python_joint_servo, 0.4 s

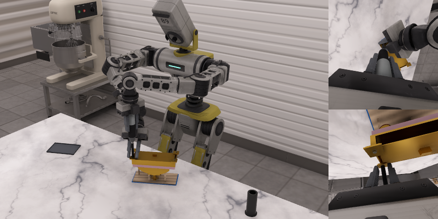R joints 96 0 -120 79 -125 39 -104, 554 106 133, 58 33 -74, -50 87 0, 25. L joints 96 18 -85 63 -87 98 -59, 551 105 268, 1 -1 -100, -97 26 -1, 31. Torso joints 406. Base. Camera 1643 1178 1031, -71 -58 -41, -63 78 -2
right.servo_j([1.676, 0.000, -2.100, 1.387, -2.180, 0.687, -1.808])
right.gripper.move(0.025)
left.servo_j([1.682, 0.319, -1.491, 1.105, -1.522, 1.709, -1.038])
left.gripper.move(0.031)
torso.move(0.406)
base.move(0.000, 0.000, 0.000)

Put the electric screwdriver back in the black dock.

right.servo_j([1.683, -0.004, -2.113, 1.386, -2.173, 0.677, -1.801])
right.gripper.move(0.000)
left.servo_j([1.653, 0.319, -1.460, 1.106, -1.553, 1.717, -1.040])
left.gripper.move(0.021)
